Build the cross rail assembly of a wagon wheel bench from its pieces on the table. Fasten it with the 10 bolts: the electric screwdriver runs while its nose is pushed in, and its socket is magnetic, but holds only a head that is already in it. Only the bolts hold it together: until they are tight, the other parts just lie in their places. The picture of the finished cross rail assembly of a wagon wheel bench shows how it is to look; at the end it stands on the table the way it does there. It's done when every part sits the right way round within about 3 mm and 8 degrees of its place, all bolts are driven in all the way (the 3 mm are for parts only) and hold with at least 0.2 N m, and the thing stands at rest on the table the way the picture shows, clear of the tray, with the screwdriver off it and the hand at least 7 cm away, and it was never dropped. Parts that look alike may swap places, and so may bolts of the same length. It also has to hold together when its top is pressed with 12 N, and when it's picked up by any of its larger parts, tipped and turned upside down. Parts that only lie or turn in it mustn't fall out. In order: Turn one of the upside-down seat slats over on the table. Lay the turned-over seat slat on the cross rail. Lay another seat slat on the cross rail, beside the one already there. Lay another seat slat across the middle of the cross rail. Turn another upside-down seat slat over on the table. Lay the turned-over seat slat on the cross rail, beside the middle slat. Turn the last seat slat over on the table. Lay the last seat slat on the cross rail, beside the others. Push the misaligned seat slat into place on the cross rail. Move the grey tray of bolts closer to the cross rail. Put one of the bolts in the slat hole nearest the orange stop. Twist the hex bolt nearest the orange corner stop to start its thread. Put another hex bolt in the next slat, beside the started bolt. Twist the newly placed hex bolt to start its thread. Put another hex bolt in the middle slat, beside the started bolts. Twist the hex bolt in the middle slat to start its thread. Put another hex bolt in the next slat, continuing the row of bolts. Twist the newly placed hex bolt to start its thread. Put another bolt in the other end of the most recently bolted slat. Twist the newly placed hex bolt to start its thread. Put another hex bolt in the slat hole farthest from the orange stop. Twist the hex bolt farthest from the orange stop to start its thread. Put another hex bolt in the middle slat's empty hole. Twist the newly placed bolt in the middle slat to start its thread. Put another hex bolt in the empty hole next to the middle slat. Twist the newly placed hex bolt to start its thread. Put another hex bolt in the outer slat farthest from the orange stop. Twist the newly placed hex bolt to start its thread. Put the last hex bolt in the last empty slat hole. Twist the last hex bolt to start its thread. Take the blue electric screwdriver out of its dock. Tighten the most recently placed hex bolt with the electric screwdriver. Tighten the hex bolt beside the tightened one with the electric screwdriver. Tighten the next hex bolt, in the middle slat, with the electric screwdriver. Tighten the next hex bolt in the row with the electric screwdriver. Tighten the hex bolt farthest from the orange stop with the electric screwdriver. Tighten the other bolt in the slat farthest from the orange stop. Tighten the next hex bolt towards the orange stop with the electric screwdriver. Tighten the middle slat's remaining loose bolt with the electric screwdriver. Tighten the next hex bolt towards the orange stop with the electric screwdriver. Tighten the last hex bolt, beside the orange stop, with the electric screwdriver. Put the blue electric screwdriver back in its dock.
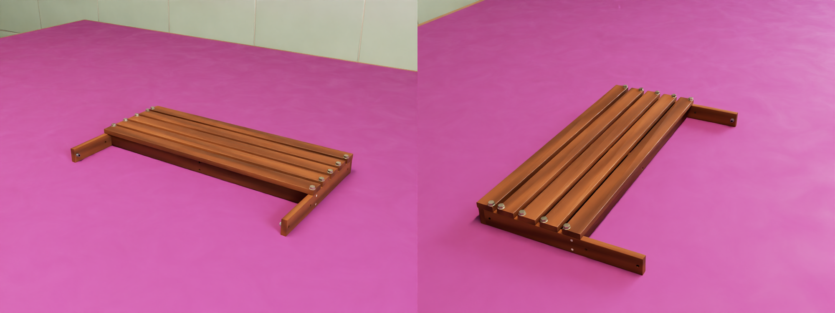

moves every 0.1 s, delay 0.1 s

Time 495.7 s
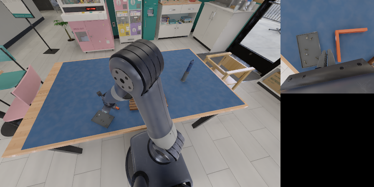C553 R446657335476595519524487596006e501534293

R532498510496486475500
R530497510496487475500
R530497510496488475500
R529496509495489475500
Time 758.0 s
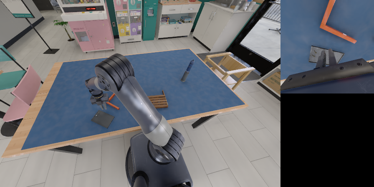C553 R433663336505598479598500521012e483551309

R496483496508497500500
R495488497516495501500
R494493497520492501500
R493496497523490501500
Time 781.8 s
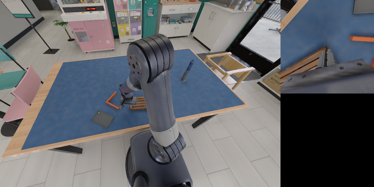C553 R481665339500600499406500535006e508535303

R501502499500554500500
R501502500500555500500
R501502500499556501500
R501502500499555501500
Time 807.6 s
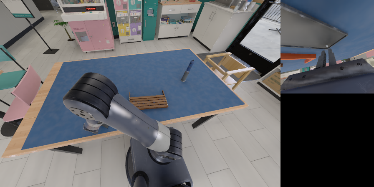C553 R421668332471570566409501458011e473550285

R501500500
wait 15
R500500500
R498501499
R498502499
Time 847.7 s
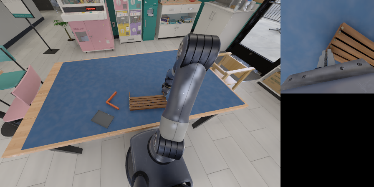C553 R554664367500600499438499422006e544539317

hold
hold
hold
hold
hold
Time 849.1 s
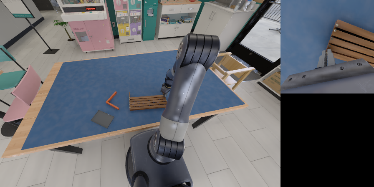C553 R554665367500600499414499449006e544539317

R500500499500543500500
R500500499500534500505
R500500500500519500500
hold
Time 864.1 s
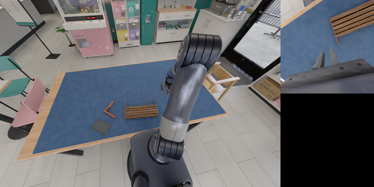C553 R555660369500600499400500498029e542539315

R528484534500480500500
R529483536500473500500
R529483536501470500500
R529483536501470499500
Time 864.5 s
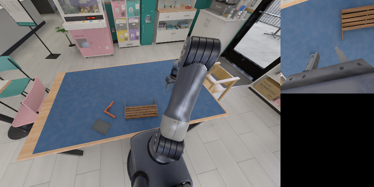C553 R567653384499600499407499464058e548544321

R529482536501470499500
R529483535501470500500
R529484535500470500500
R530484535500471499500
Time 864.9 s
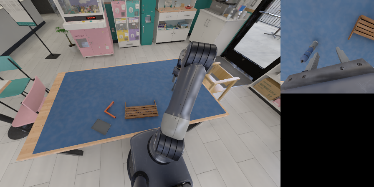C554 R581647400499600499433499426058e555554329

R530486535501473499500
R528492533501479500500
R522501526501487500500
R510512513501495500500
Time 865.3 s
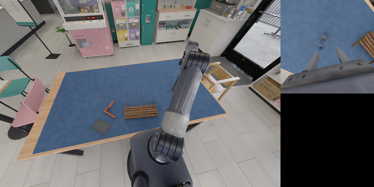C554 R593643415500600499463499407058e562569339

R502512503
R500505499
hold
R500499499
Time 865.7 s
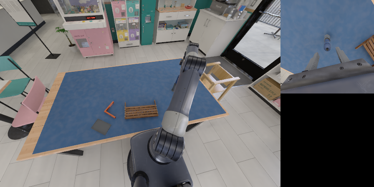C554 R595647417500600500465500406058e563571340

hold
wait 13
R500504499
R500512499
R500521498
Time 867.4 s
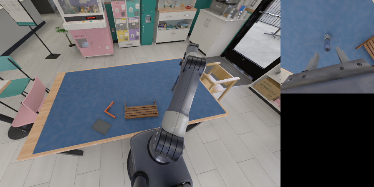C554 R595649417500600500465500406058e563572340

R501528498
R501528498
R500525498
R500519498
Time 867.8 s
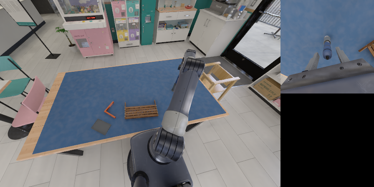C554 R595661416500600500465500406058e564576342

R500516499
R500511499
R500504499
hold
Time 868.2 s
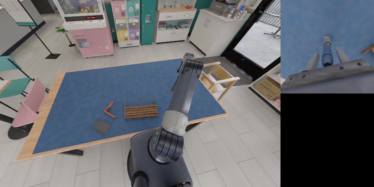C554 R595666416500600500465500406058e564578343

R500499499500500500460
R500499499500500500460
R500499499500500500460
R499499499500500500460
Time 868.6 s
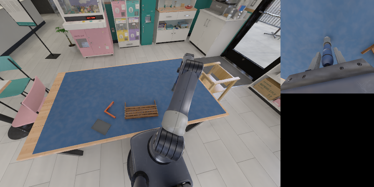C554 R595666416500600500465500406036e564579343

R499499499500500500464
hold
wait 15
R500498498
R499489498
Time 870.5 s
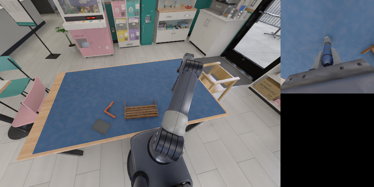C554 R595666416500600500465500406030e564578343

R499478499
R500465500
R500459499
R500455499
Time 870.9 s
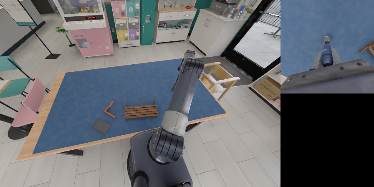C554 R595656416499600500465499406030e563573341

R499456499
R499456500
R499458498500499500500
R491470489500493500500
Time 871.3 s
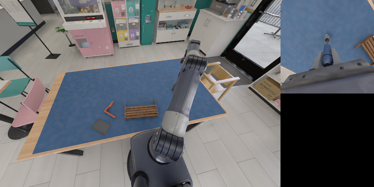C554 R595637417500600500465499406030e562569339

R481486480500487500500
R477497478500484500500
R480502480500482500500
R483504483500482500500
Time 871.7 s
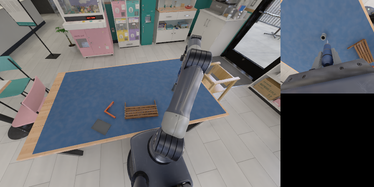C554 R587633409500600500485500401030e557556331

R483504483500482500500
R483504484500482500500
R484504484500482500500
R484504483500482500500
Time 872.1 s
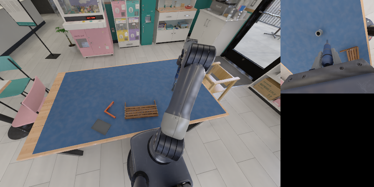C554 R580635402500600500513500401030e553550326

R484503482500482500500
R484503483500482500500
R484504483500482500500
R484505483500482500500
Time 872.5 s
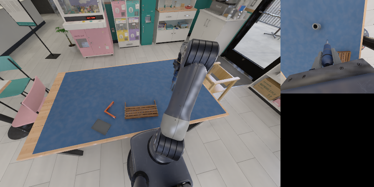C554 R573637395500600500540500408030e549544321

R484504483500482500500
R484504483499482500500
R483504483499482500500
R484504484500483500500
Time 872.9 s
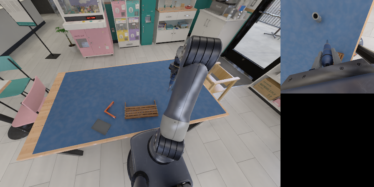C554 R566640388500600499564499423030e545541316

R484504483500483500500
R484505483500482500500
R484505483500481500500
R484504483500482500500
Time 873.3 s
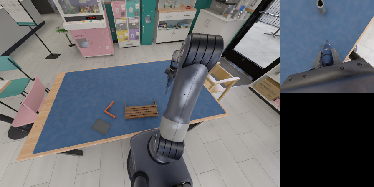C554 R559643381500600499582499443030e542537312

R483504483500482500500
R484505484500482500500
R483505483499482501500
R483504483499482501500
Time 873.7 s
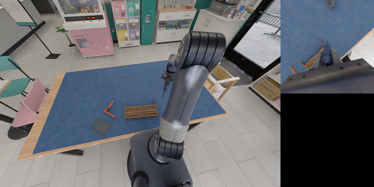C553 R551645374500600500594500467030e537534308

R483504483500482500500
R483505484500482500500
R483506483500482500500
R483513483500485500500
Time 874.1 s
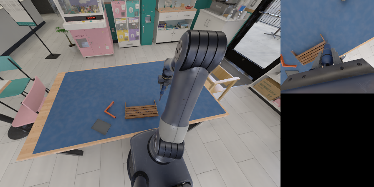C553 R543647367500600499600500495030e534532305

R485519484500489500500
R490520489500494500500
R497516496
R500510499
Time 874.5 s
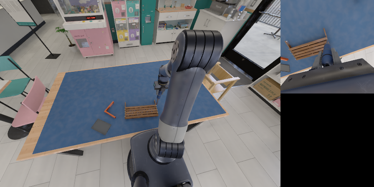C553 R538655362500600499600500509030e533533307

R501504500
R501501499
hold
hold
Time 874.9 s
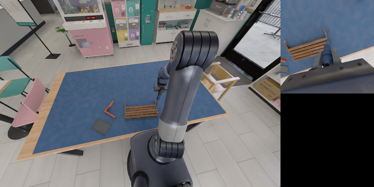C553 R538658362500600499600500509030e533534308

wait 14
R500499500
R500500501
R500500501
R500500500
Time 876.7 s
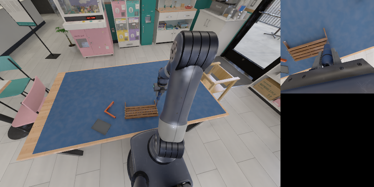C553 R538658362500600499600500509030e533534309

R500500500
R500501499
R501502499
R501502499
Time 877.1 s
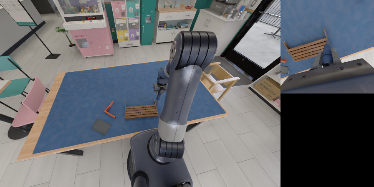C553 R538659362500600499600500509030e533534310

R500503499
R500504499
R500504499
hold
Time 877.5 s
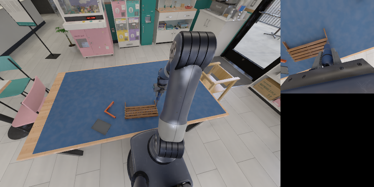C553 R538660363500600500600500509030e533535310

hold
hold
hold
hold
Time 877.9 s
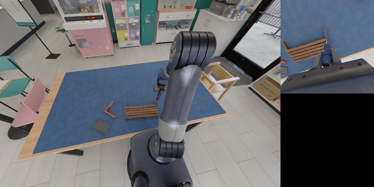C553 R538660363500600500600500509030e533535310

hold
hold
hold
hold
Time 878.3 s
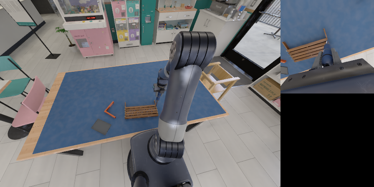C553 R538660363500600500600500509030e533535310

hold
hold
hold
hold
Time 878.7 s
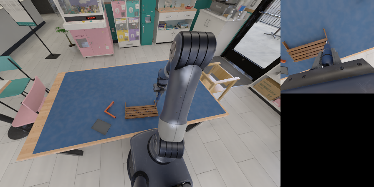C553 R538660363500600500600500509030e533535310

hold
hold
R500503499
R500504499
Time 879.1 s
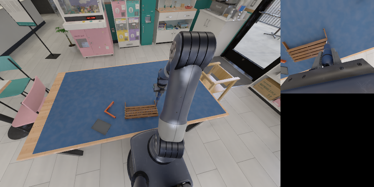C553 R538660363500600500600500509030e533535310

hold
R500503499
hold
hold
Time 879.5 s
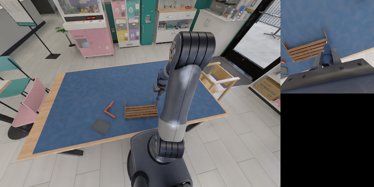C553 R538660363500600500600500509030e533535311

R501503499
hold
hold
R500503499
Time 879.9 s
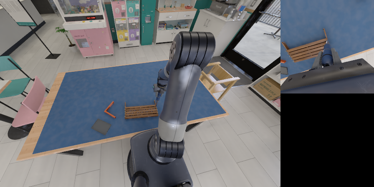C553 R538661363500600500600500509030e533535311

hold
R500503499
hold
R500503499
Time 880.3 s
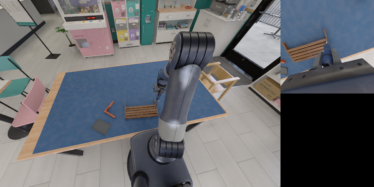C553 R538661363500600499600500509030e533535311

hold
R500504499
hold
hold
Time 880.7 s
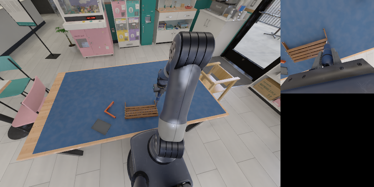C553 R538661363500600499600500509030e533535312

hold
hold
hold
R501504499
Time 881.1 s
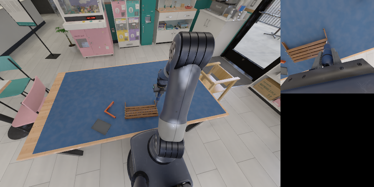C553 R538661363500600499600500509030e533535312

hold
hold
R500504498
hold
